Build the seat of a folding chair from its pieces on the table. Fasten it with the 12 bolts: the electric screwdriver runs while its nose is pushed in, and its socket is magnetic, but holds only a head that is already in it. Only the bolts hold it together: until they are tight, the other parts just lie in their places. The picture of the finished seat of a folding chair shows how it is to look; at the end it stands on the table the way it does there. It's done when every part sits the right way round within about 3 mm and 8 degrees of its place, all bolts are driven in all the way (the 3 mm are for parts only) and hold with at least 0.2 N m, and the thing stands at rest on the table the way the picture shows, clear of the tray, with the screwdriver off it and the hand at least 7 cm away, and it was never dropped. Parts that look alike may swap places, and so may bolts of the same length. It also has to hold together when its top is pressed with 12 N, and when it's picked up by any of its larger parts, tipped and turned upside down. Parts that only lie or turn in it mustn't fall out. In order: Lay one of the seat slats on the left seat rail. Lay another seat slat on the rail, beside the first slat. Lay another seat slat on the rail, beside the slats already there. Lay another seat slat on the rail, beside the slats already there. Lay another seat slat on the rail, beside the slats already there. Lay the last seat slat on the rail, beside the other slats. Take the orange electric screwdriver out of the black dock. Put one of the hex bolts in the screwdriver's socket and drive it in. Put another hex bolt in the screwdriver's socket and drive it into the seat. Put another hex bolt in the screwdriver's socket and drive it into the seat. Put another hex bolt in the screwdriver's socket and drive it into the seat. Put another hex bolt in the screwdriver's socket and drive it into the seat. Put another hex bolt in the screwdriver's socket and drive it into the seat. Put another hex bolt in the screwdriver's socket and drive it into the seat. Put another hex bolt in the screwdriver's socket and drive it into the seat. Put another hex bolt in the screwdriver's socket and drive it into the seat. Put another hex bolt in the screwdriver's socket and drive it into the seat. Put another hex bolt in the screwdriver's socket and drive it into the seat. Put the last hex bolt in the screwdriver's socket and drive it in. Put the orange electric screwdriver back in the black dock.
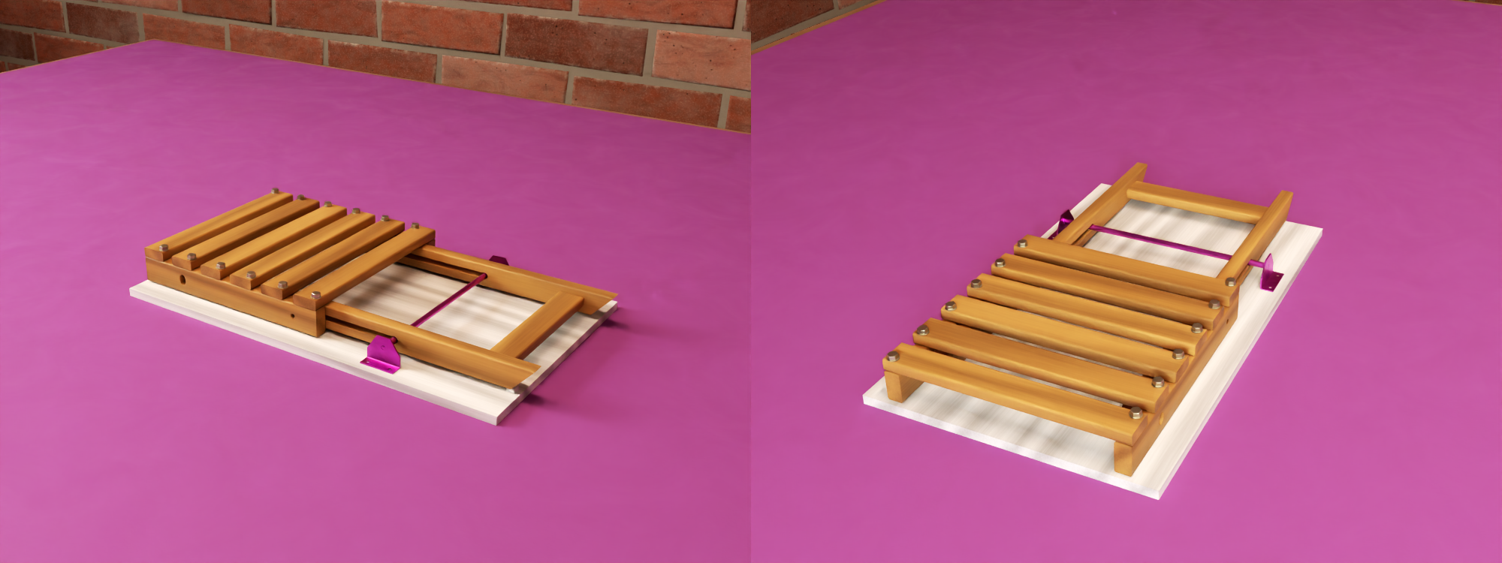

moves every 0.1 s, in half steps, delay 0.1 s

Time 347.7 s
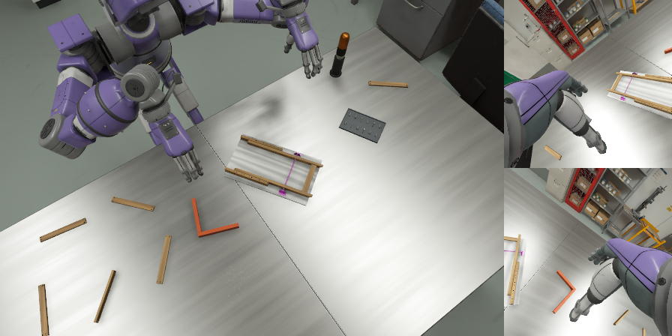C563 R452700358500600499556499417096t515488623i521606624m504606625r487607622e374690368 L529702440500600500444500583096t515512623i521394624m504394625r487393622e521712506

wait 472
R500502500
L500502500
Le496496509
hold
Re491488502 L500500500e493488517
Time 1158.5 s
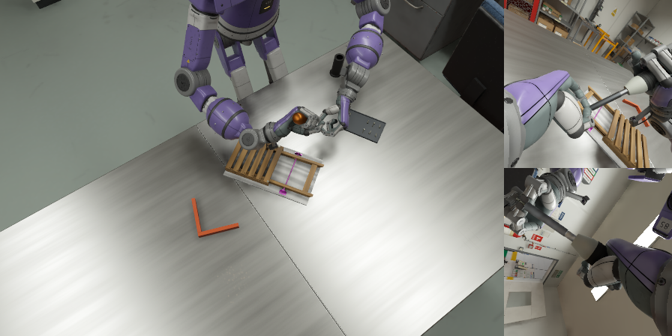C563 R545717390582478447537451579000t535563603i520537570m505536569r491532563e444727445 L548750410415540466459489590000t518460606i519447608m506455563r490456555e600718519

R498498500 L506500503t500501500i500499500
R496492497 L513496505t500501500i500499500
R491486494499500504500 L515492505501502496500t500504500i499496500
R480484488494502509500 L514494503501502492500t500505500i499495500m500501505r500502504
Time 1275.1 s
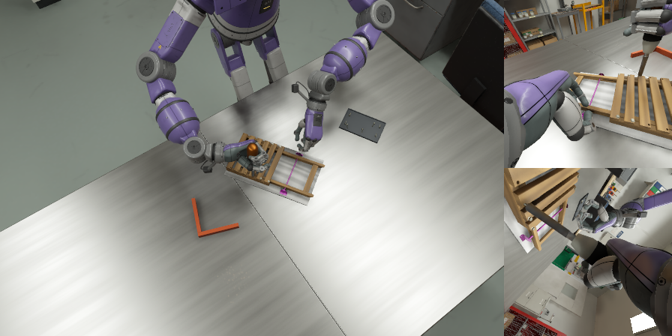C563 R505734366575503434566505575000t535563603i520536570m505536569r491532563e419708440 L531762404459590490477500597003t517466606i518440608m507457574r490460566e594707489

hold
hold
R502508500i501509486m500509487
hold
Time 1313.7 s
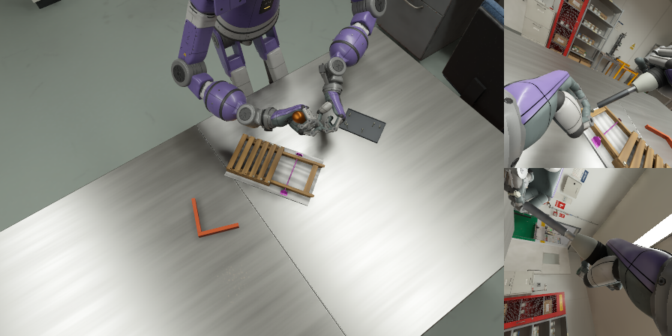C563 R540718385559500419568447550000t536563603i520536570m505535569r491532563e439731459 L550751410439546436430508571000t517458605i519448609m506456566r490458559e599719522

L520506514513500486500
L522508514513500484500e530468490
L520510512516502483500
L519514510517502483500
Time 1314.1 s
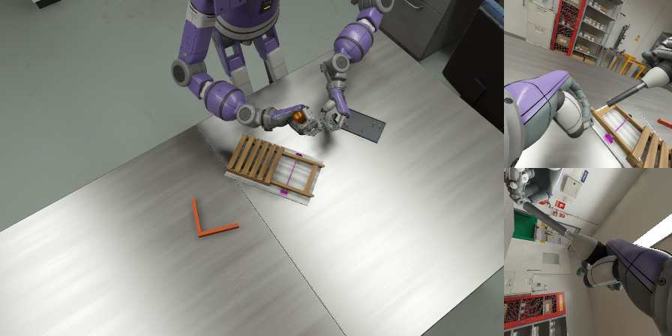C563 R540718385559500419568447550000t536563603i520536570m505536569r491532563e439731459 L555753413445558440431509572000t517458605i519448609m506456566r490458559e605713520

L514520511520500479500
L512524510521500475500
L511526508523502476500
Rm500509487 L509528504523502476500
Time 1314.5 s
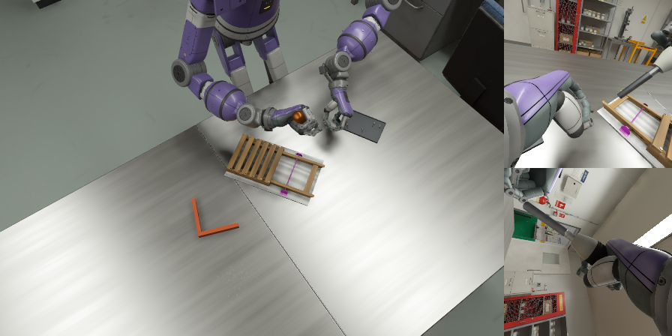C563 R540718385559500419568447550000t536563603i520536570m505536569r491532563e439731459 L558758415454573449433509574000t517458605i519448609m506456566r490458559e607709516

L506528503523500476500
L504528503523500474500e496486456
L502526500523500474500
L502522498523500474500
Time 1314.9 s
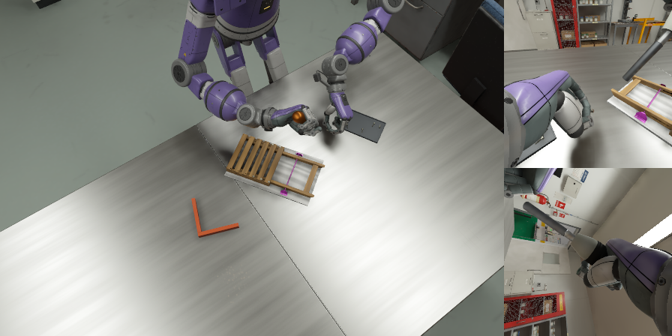C563 R540718385559500419568447550000t536563603i520536570m505535569r491532563e439731459 L560764416468587463435509575000t517458605i519448609m506456566r490458559e606707508

L496522499525502474500
L496522497523502476500
L496522499523500476500
L496522499523500476500e472496452
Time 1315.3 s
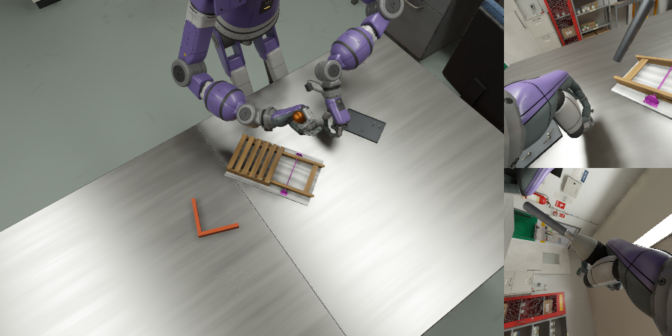C563 R540718385559500419568447550000t536563603i520536570m505535569r491532563e439731459 L560770417485596478437508577000t517458605i519448609m506456566r490458559e602707499

Rm501510488 L498520498521500477500
L498520498516500481500
L500516500510500488500
L498514500505500493500
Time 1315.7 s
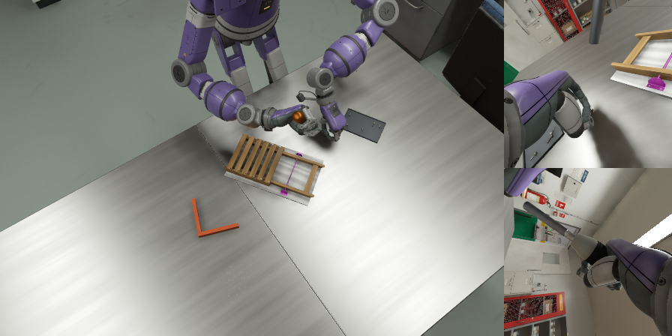C563 R540718385559500419568447550000t536563603i520536570m506536569r491532563e439731459 L560774417499600491438507578000t517458605i519448609m506456566r490458559e597707492

L500514500
Rm500510488 L498512500i501504497m500501501r500501501
L500508500t501500500i500502498m500501503r500501502
L500504500t500503501i499498499m500501505r500501505
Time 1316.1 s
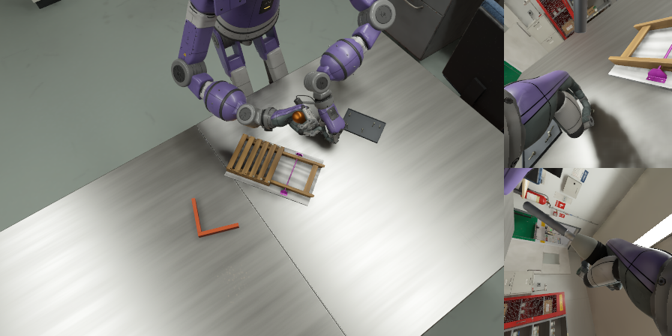C563 R540718385559500419568447550000t536563603i520536570m506536569r491532563e439731459 L560776417501600492438507578000t517458605i519448609m506456567r490458560e595708491

Lt500506501i499494499m500500504r500501505
Lt500507501i499494499m500499504r500501504
Rm499510488 Lt500506501i500495499m500500502
Lt500502501i500498500m500500502
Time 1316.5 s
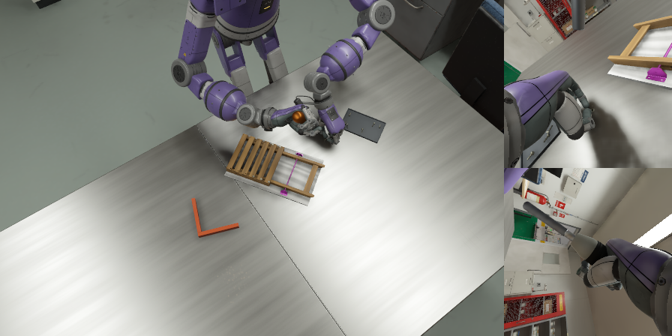C563 R540718385559500419568447550000t536563603i520536570m506536569r491532563e439731459 L560777417501600492438507578000t517464606i518442608m506456572r490460565e595708492

Lm500500502
Lt500501500
L502496500t500501500
L504490503i500499500
L505482505
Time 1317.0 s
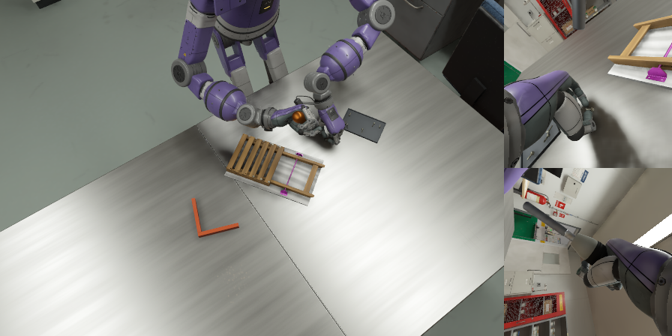C563 R540718385559500419568447550000t536563603i520536570m505536569r491532563e439731459 L561776417501600492438507578002t517466606i518440608m506456574r490460566e596707492

L505478505
Ri502509486 L506482503
L504488503e509488498
Rm500509487
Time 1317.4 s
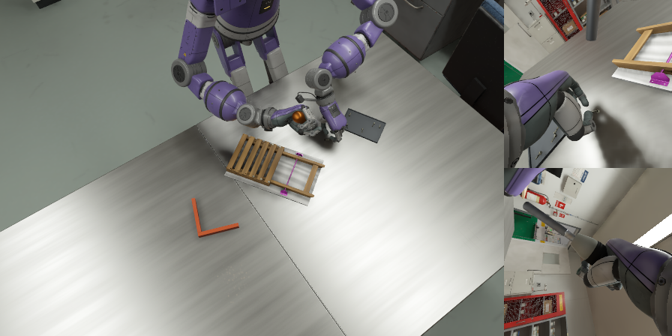C563 R540718385559500420568447550000t536563603i520536570m505536569r491532563e439731459 L562772418501600492438507578003t517466607i518440608m506456574r490460566e598706492

hold
L500500502502500500500
hold
Ri501509486
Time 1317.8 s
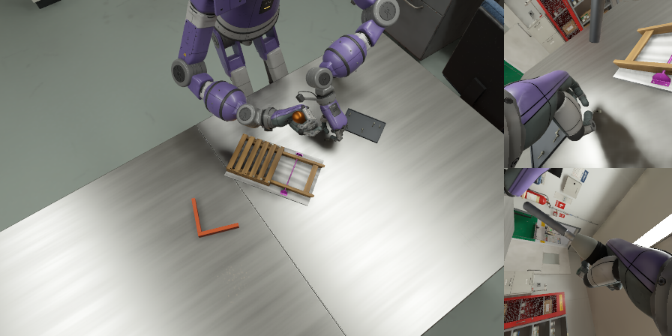C563 R540718385559500419568447550000t536563603i520536570m505535569r491532563e439731459 L562772418501600493438506578003t517466607i518440608m506456574r490460566e598705492

hold
hold
hold
hold
hold
hold
hold
hold
hold
Rm501510488
hold
hold
hold
hold
Rm500510488
hold
hold
hold
Rm499510488
hold
hold
hold
hold
hold
hold
hold
hold
hold
Rm500509487
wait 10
Rm501510488
hold
hold
hold
hold
Rm500510488
hold
hold
hold
Rm499510488
hold
hold
hold
hold
hold
hold
hold
hold
hold
Rm500509487
hold
hold
hold
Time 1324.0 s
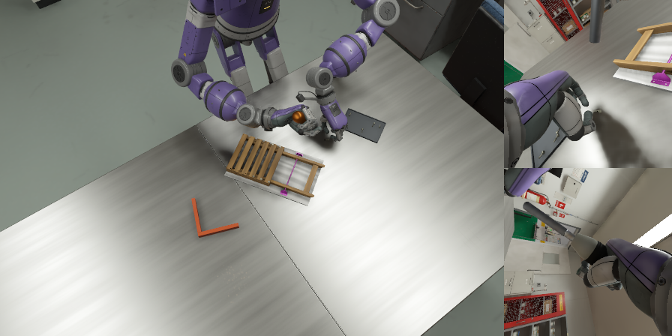C563 R540718385559500419568447550000t536563603i520536570m505536569r491532563e439731459 L562772418501600493438506578003t517466607i518440608m506456574r490460566e598705492

hold
hold
hold
hold
hold
Rm501510488
hold
Ri501509486
hold
hold
Rm500510488
hold
hold
hold
hold
Rm499510488
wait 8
Rm500509487
hold
hold
Rr498512490
hold
hold
hold
hold
Rm501510488
R498496500r499512490 L500498498
R496490497500498500500 L500488498
R491480494498496498500 L500474498500502500500
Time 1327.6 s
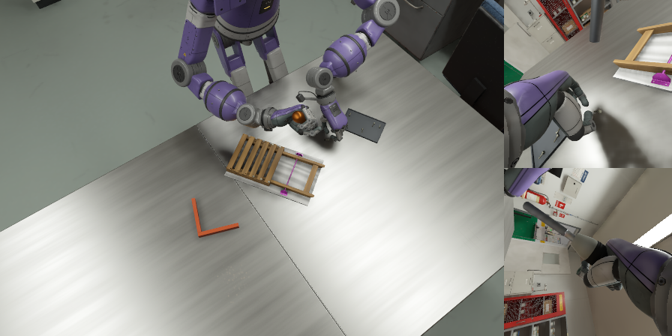C563 R540717385560500420568447551000t536563603i520536570m506535569r491532563e438730458 L562771418501600493438506578003t517466607i518440608m506456574r490460566e598705492

R484464487498494498500 L500460498500504500500
R477448483498494498500 L500454498500512500500
R470432478496492497500m500510488 L500460498500524500500
R464428477494490497500r499512490 L502474500500534500500e532468512
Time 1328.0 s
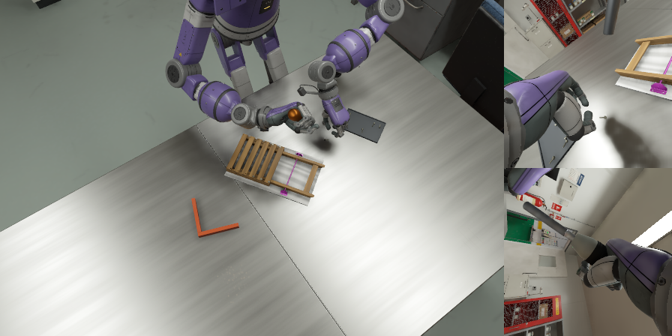C563 R536708381563497423565447555000t536563603i520536570m506535569r491532563e434726453 L562763417501600493445507583003t517466607i518440608m506456574r490460566e602701493

R461424472493488495500 L504496499500542500500
R458430474495488495500 L507518497500542500500
R462434476495490495500 L508536500500534500500
R465438481494490497500i502509486m499510488 L506542501500524502500
